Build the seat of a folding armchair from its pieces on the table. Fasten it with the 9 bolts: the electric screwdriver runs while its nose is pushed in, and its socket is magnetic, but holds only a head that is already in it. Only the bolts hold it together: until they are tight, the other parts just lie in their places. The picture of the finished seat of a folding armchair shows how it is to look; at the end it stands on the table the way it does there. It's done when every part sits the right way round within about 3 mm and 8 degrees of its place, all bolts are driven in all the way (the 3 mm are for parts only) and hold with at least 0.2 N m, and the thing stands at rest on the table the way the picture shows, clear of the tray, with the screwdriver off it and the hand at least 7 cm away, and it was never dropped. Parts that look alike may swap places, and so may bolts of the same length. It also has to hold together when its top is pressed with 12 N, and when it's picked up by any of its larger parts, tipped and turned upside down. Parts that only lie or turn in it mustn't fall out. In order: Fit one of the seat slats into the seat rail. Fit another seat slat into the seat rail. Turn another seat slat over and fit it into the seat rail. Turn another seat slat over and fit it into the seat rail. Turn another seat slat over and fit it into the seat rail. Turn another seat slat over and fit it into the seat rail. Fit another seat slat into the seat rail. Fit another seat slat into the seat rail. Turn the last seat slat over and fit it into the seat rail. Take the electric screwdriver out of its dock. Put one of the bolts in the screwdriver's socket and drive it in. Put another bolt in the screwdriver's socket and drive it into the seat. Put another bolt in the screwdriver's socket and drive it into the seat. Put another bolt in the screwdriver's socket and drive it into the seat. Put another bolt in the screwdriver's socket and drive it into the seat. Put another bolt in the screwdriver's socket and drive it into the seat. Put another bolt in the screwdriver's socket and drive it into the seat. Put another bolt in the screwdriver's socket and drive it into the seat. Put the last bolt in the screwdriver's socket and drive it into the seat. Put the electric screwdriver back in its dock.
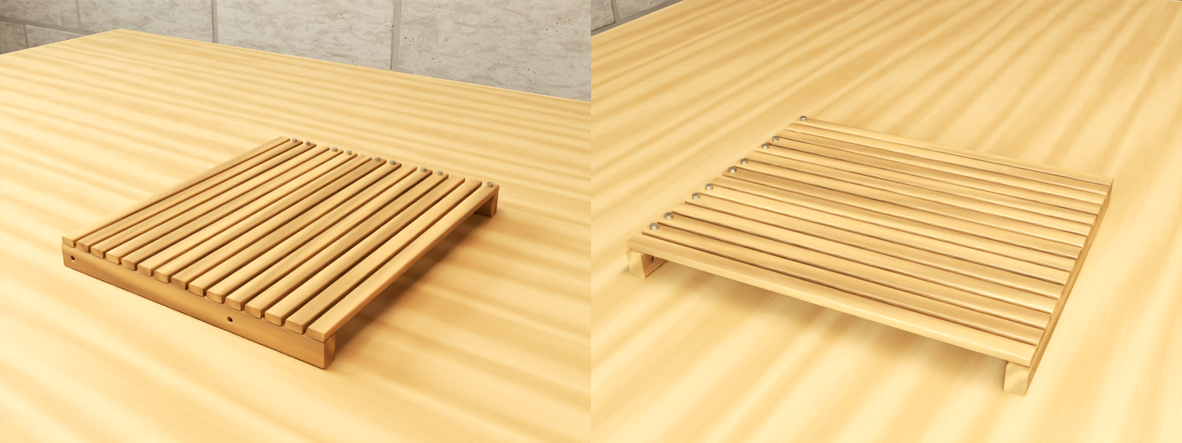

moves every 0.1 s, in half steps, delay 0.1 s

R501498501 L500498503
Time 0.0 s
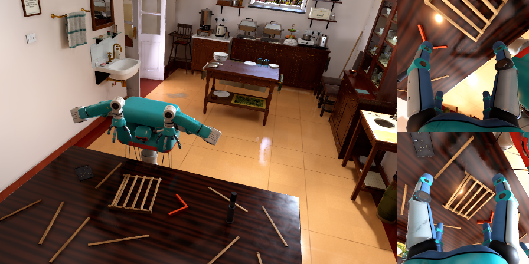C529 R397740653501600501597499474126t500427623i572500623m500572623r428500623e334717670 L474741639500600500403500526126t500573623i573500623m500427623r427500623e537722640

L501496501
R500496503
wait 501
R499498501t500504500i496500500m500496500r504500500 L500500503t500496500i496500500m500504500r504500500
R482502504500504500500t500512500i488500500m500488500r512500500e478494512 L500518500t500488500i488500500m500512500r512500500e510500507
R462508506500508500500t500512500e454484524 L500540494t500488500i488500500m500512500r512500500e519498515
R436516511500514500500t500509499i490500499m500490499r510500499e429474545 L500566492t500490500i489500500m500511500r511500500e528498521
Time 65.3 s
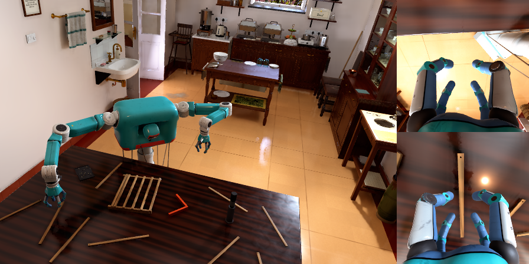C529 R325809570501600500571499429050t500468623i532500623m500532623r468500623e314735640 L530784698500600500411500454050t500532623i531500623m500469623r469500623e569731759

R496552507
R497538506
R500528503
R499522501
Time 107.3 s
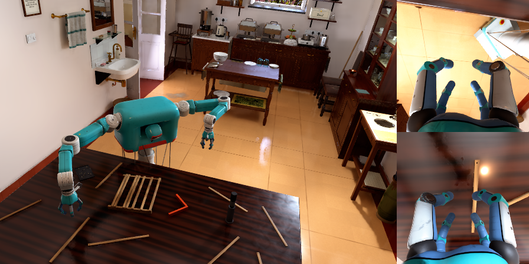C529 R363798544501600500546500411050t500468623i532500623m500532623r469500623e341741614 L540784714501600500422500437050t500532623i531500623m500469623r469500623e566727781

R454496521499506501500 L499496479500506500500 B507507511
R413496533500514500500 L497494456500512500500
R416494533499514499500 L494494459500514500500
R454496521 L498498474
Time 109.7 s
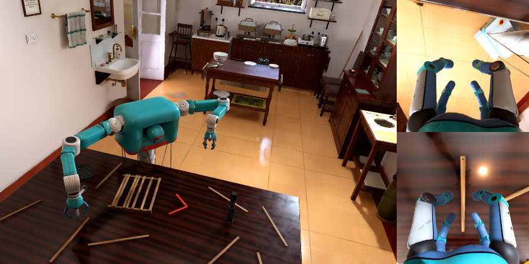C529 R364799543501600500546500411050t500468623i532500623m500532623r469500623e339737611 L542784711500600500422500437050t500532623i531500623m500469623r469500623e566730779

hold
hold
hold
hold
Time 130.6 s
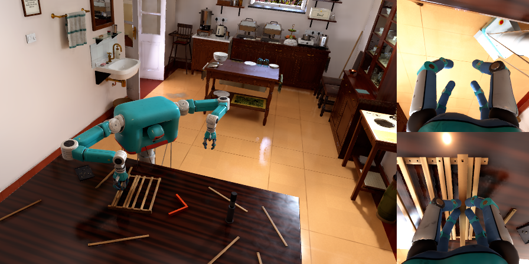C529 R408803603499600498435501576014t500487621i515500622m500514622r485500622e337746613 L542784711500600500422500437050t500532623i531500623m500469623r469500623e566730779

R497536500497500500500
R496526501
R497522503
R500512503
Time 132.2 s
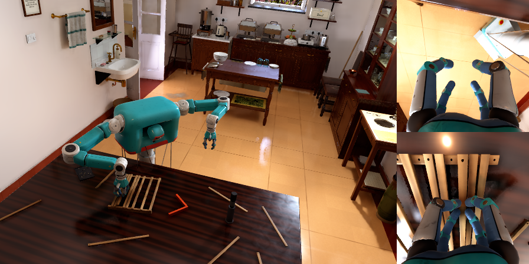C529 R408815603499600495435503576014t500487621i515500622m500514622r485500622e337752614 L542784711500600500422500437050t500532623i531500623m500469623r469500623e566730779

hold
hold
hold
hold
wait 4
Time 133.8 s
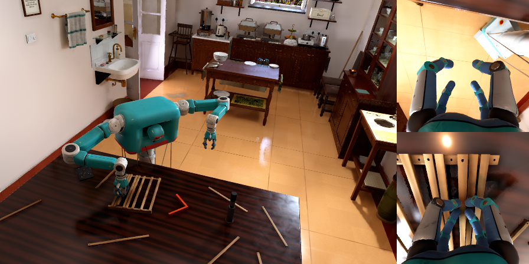C529 R408815603499600495435503576014t500487621i515500622m500514622r485500622e337752614 L542784711500600500422500437050t500532623i531500623m500469623r469500623e566730779

hold
hold
hold
hold
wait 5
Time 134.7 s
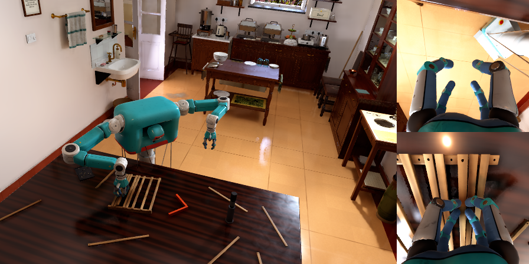C529 R408815603499600495435503576014t500487621i515500622m500514622r485500622e337752614 L542784711500600500422500437050t500532623i531500623m500469623r469500623e566730779

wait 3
R500498497
hold
hold
R500498500
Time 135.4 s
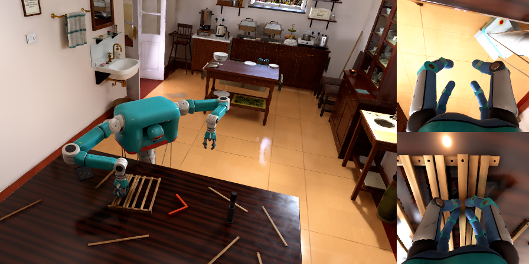C529 R408815603499600495435503576014t500487621i515500622m500514622r484500622e337752614 L542784711500600500422500437050t500532623i531500623m500469623r469500623e566730779

R500498503
R498500504
R500500503
hold
R503498500i478500486
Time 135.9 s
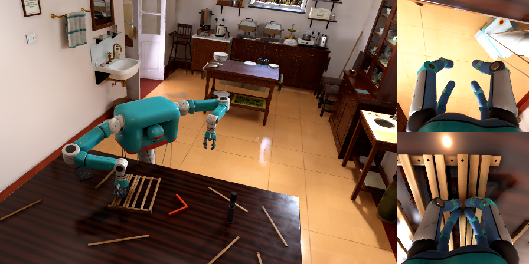C529 R408815603499600495435503576013t500487621i513500621m500513622r485500622e337753614 L542784711500600500422500437050t500532623i531500623m500469623r469500623e566730779

R501498499
hold
R497496497
R493498498
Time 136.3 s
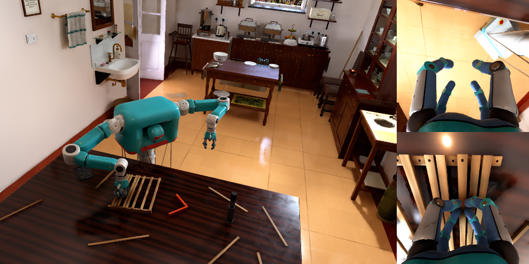C529 R409816603499600495435503576013t500487621i513500621m500513622r485500622e338753614 L542784711500600500422500437050t500532623i531500623m500469623r469500623e566730779

R493498501
R494498503
R496498504
hold
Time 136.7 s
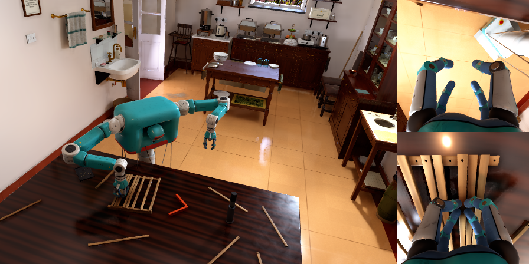C529 R408816603499600495436503576011t500488621i512500621m500512621r486500621e337752614 L542784711500600500422500437050t500532623i531500623m500469623r469500623e566730779

hold
R500498503500500500500
hold
Ri487500492m500484490r515500491
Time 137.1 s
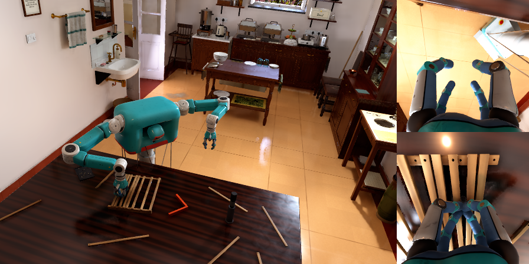C529 R407816603499600495436503576001t500492618i505500617m500507619r493500618e336752614 L542784711500600500422500437050t500532623i531500623m500469623r469500623e566730779

Rt500508496m500485490r513500492
Rm500485491
Ri488500492m500486491r512500492
Rt500507496i489500493m500487492r511500493
Rt500506497i489500494m500488493r511500494
hold
Rt500507496m500487492
Rr512500493
R499498501
Rt500493504i509500505m500507504r492500504
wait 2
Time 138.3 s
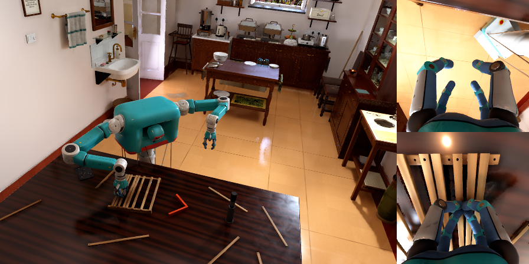C529 R407816603499600495435503576003t500491620i506500619m500508620r493500620e336752614 L542784711500600500422500437050t500532623i531500623m500469623r469500623e566730779

R500496500t500498501
R501496501t500497500i504500500m500506501r495500501
Rt500496500i504500500m500507501r495500501
Rm500507501
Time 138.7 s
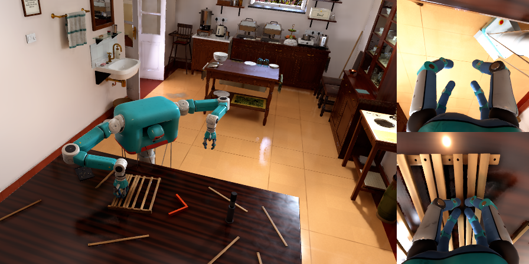C529 R408816603499600495435503576016t500485623i515500623m500514623r485500623e337752614 L542784711500600500422500437050t500532623i531500623m500469623r469500623e566730779

Rm500506500
Rt500497500i504500500m500508500r495500500
Rt500497500m500508500r494500500
Rm500506501r493500501
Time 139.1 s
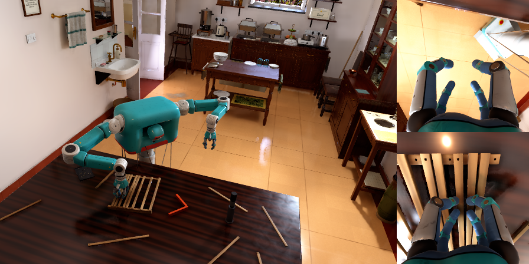C529 R408816603499600495435503576027t500481623i518500623m500521623r482500623e337753614 L542784711500600500422500437050t500532623i531500623m500469623r469500623e566730779

Rr495500501
Rt500496500i504500500m500505501r494500501
R500496500t500497500m500505501r498500500
R499492501r500500499
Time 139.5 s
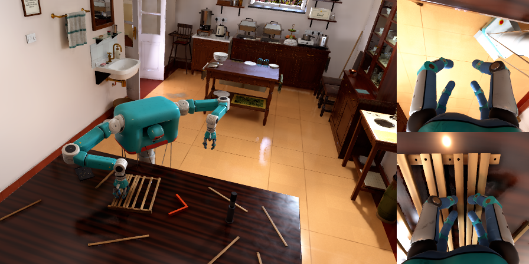C529 R408816603499600495435503576033t500478623i522500623m500524623r475500624e337753614 L542784711500600500422500437050t500532623i531500623m500469623r469500623e566730779

R499478501506498500500r501500500
R499462499513500499500m500499500r501500500
R500454497516500499500m500497500
R500458500514500498500m500496500
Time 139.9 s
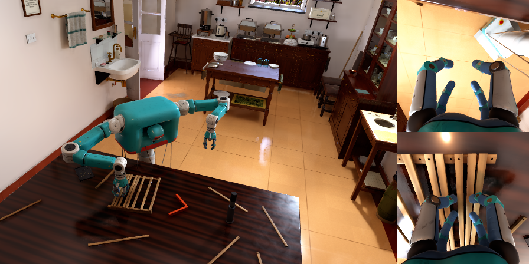C529 R408811603500600501435499576037t500477623i524500623m500527623r476500623e337750614 L542784711500600500422500437050t500532623i531500623m500469623r469500623e566730779

R500472500510500499500
hold
hold
hold
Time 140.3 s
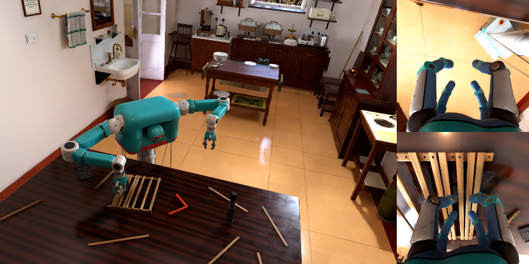C529 R408807603500600507435495576034t500477623i524500623m500524623r476500623e337748613 L542784711500600500422500437050t500532623i531500623m500469623r469500623e566730779

hold
hold
hold
hold
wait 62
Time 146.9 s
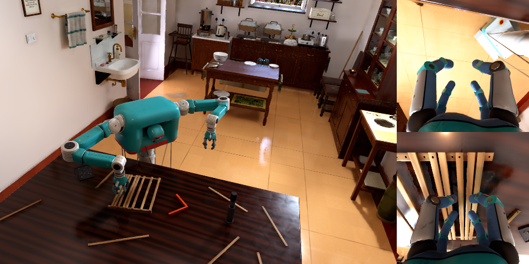C529 R408807603500600507435495576034t500477623i524500623m500524623r476500623e337748613 L542784711500600500422500437050t500532623i531500623m500469623r469500623e566730779

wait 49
Rt500499500m500501500
R508494506499496499500t500492500i508500500m500508500r492500500
R519490512499492499500t500492500
R538486522497486500500
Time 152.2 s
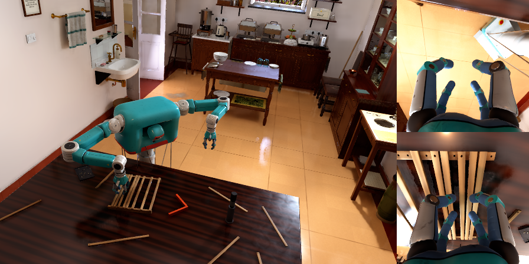C529 R409806604500600506434495575042t500472623i527500623m500527623r473500623e337748613 L542784711500600500422500437050t500532623i531500623m500469623r469500623e566730779

R556482530496478498500
R567478536496474498500
R570474542496472498500
R571474543496474498500
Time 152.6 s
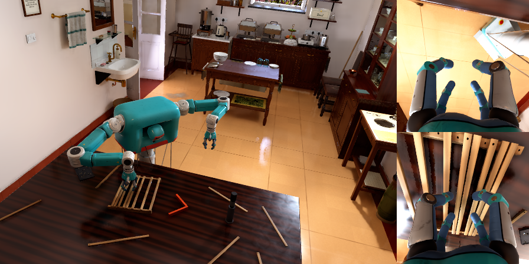C529 R421803611500600504422498563050t500469623i532500623m500532623r468500623e347753609 L542784711500600500422500437050t500532623i531500623m500469623r469500623e566730779

R568476543496474498500
R554480537497478500500
R537484528497486500500
R521490516499492499500e526492492
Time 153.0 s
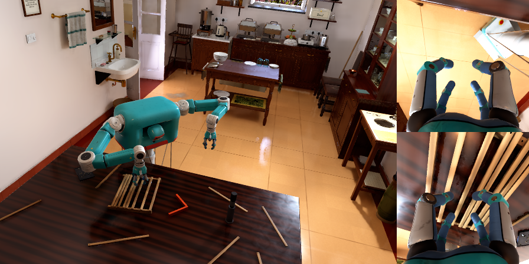C529 R434799619500600501412499548050t500469623i532500623m500532623r468500623e363757604 L542784711500600500422500437050t500532623i531500623m500469623r469500623e566730779

hold
hold
hold
hold
hold
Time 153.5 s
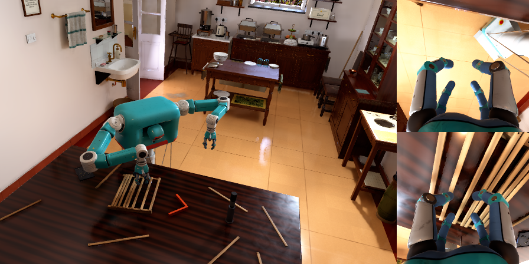C529 R436798620501600501411500546050t500469623i532500623m500532623r468500623e366756603 L542784711500600500422500437050t500532623i531500623m500469623r469500623e566730779

hold
B500500498
R493496501500502500500 L497498494500502500500 B499500490
R480496499500506500500 L496498482500504500500 B498500476
R465496500500508500500 L491496467500508500500 B497500462
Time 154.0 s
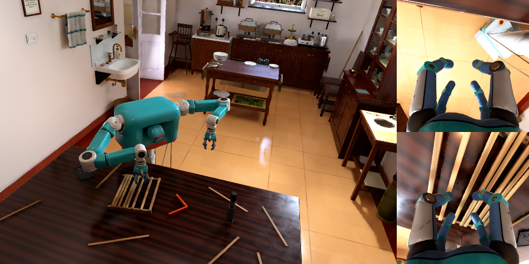C529 R434798620501600501413500549050t500469623i532500623m500532623r468500623e365756604 L542784708500600500420500440050t500532623i531500623m500469623r469500623e567730778

R456498500500510500500 L484496460500512500500 B496499451
R456498500500510500500 L484498457500512500500 B496497442
R458498502500510500500 L483498461500510500500 B495496433
R462498503500510500500 L480496467500508500500 B494494427
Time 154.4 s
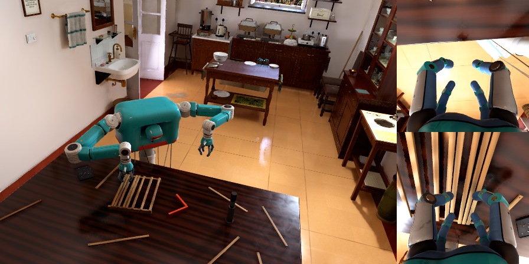C529 R409798624501600501425500567050t500469623i532500623m500532623r468500623e340753618 L534784685500600500409500459050t500532623i531500623m500469623r469500623e572733751

R466496505500508500500 L478496474499506499500 B494492422
R470496503 L481498480499506499500 B495490419
R477498502500502500500 L482498484 B495488419
R486498500 L486496491 B494485424
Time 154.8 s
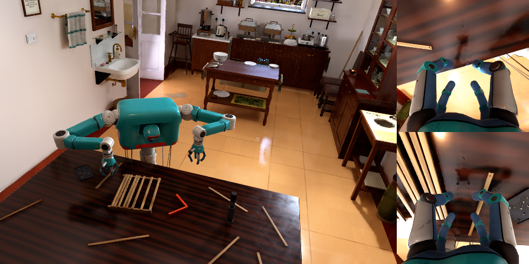C529 R384798633501600501443500582050t500469623i532500623m500532623r468500623e312750647 L520784665500600500402500481050t500532623i531500623m500469623r469500623e571735715

R497496497 L496496504500498500500 B494483432
R506498492500496500500 L503498511500496500500 B495480438
R509498486500494500500 L507498516500494500500 B496478448
R515498481500492500500 L514498520500492500500 B496477464
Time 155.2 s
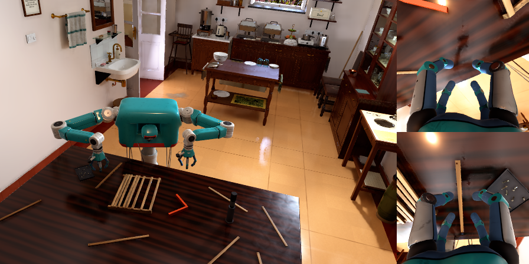C529 R363798646501600500461500592050t500469623i532500623m500532623r468500623e298749674 L503784649500600500400500501050t500532623i531500623m500469623r469500623e565735688

R526496475500490500500 L526496530500490500500 B496475480
R533496474499488501500 L533496535500488500500
R530496477499488501500 L527496532500488500500
R523496484500490500500 L521498525500490500500
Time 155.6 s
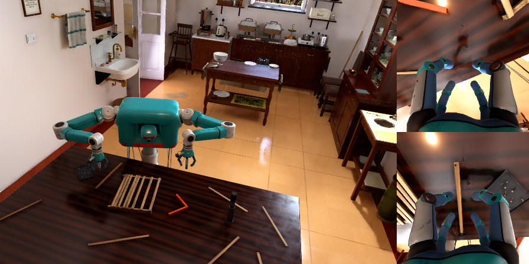C529 R365798644501600500458500591050t500469623i532500623m500532623r468500623e299752677 L504784650501600500400501498050t500532623i531500623m500469623r469500623e567734684

R514498489500494500500 L512498516
R507498493 L505498509500498500500
L503496503
R501496501 L503496503
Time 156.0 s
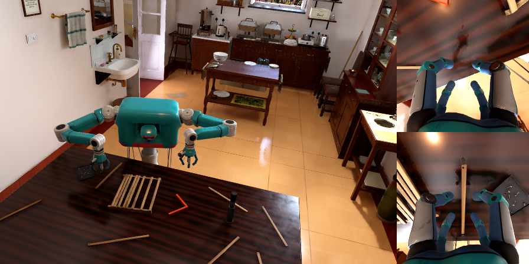C529 R368798641501600500455500589050t500469623i532500623m500532623r468500623e303754673 L507784653500600500400500495050t500532623i531500623m500469623r469500623e569732688

hold
hold
hold
B500500500
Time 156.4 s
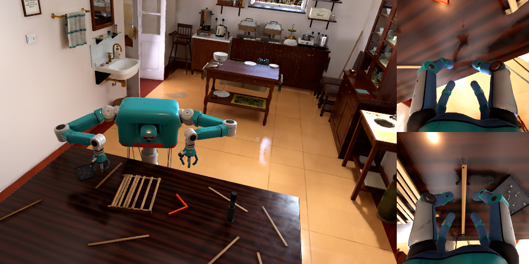C529 R368798641501600500455500589050t500469623i532500623m500532623r468500623e303754673 L507784653500600500400500495050t500532623i531500623m500469623r469500623e570732689

hold
hold
R496496507500502500500 L496496501
R495496510
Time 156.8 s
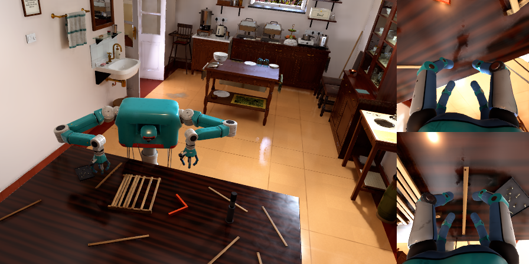C529 R368798640501600500455500589050t500469623i532500623m500532623r468500623e303754671 L507784653500600500400500494050t500532623i531500623m500469623r469500623e570732689

hold
hold
R500498500
R503496500500498500500 L503496506
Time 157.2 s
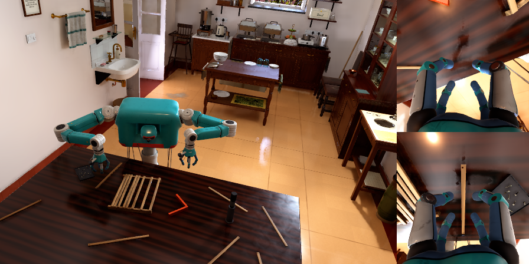C529 R367798641501600500456500590050t500469623i532500623m500532623r468500623e303754673 L507784653500600500400500495050t500532623i531500623m500469623r469500623e569732688

R504496499 L504498504
hold
hold
hold
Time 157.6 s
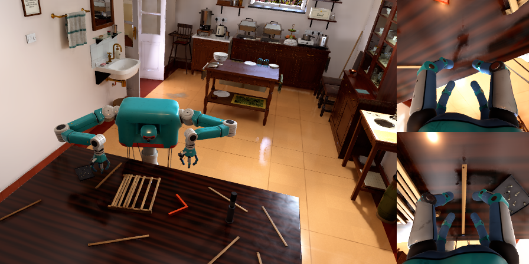C529 R368798641501600500455500589050t500469623i532500623m500532623r468500623e303754673 L507784653500600500400500495050t500532623i531500623m500469623r469500623e570732689

hold
hold
hold
hold
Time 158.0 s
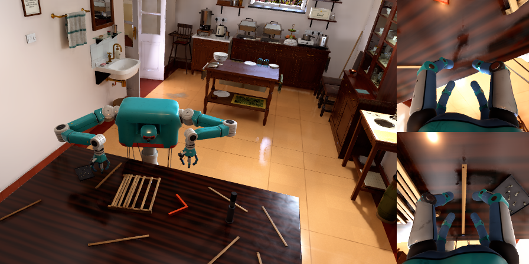C529 R368798641501600500455500589050t500469623i532500623m500532623r468500623e303754673 L507784653500600500400500495050t500532623i531500623m500469623r469500623e570732689

hold
hold
hold
hold
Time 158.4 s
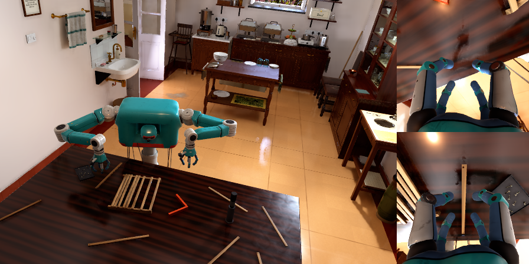C529 R368798641501600500455500589050t500469623i532500623m500532623r468500623e303754673 L507784653500600500400500495050t500532623i531500623m500469623r469500623e570732689

hold
hold
hold
hold
